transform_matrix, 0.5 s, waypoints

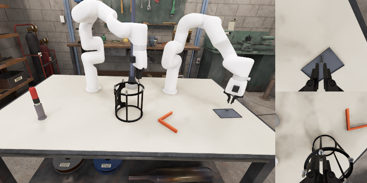R 333 53 249, 0 0 -100, 88 48 0, 7. L 327 680 85, 0 0 -100, 58 82 0, 10. Camera 1145 40 559, -89 1 -46, 0 100 3
right matrix: -0.482 0.876 0.002 0.333 0.876 0.482 0.000 0.053 -0.001 0.002 -1.000 0.249; gripper: 0.007
left matrix: -0.816 0.579 0.000 0.327 0.579 0.816 -0.003 0.680 -0.002 -0.002 -1.000 0.085; gripper: 0.010

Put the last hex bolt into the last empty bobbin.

right matrix: -0.483 0.876 0.003 0.333 0.876 0.483 0.000 0.053 -0.001 0.003 -1.000 0.248; gripper: 0.000
left matrix: -0.816 0.579 0.000 0.327 0.579 0.816 -0.002 0.680 -0.002 -0.002 -1.000 0.085
